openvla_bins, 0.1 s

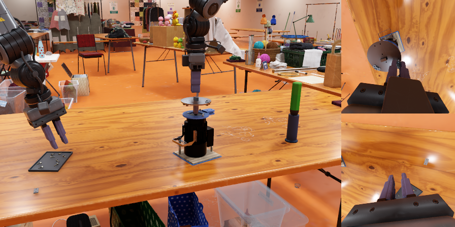R -320 80 945, 25 88 40, -76 44 -48, 21. L 85 -86 1134, 1 96 29, -5 -29 96, 11. Base. Camera 1236, -1 -96 -29

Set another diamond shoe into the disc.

122 135 125 125 135 139 69 128 132 129 128 128 128 1 128 128 128
